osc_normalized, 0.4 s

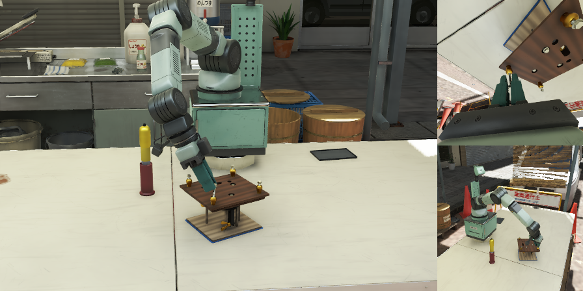R 580 -110 160, 11 44 -89, -97 25 1, 11. Camera 1838 -211 707, -94 9 -33, 9 100 1

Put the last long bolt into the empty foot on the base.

[-0.004, -0.020, -0.017, 0.146, -0.030, 0.000, 1.00]
